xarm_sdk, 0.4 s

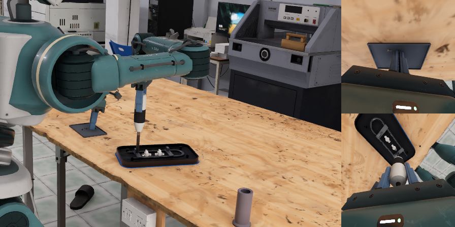R 421 1 184, -1 1 -100, -77 -64 0, 37. L 450 335 17, -16 7 -99, -38 -93 0, 2. Base. Camera -485 -1133 592, 65 71 -28, 75 -66 6
right.set_servo_cartesian([421.5, 0.6, 183.9, -180.0, 0.6, -50.4])
right.set_gripper_position(286)
left.set_servo_cartesian([450.5, 334.6, 16.6, -179.9, 9.9, -22.2])
left.set_gripper_position(15)
base.move(0.0, 0.0, 0.0)

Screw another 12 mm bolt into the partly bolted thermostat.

right.set_servo_cartesian([420.6, 2.6, 183.9, -179.7, 0.2, -50.4])
right.set_gripper_position(1)
left.set_servo_cartesian([450.4, 334.7, 16.6, -179.9, 9.9, -22.2])
left.set_gripper_position(22)
base.move(0.0, -0.2, 0.0)
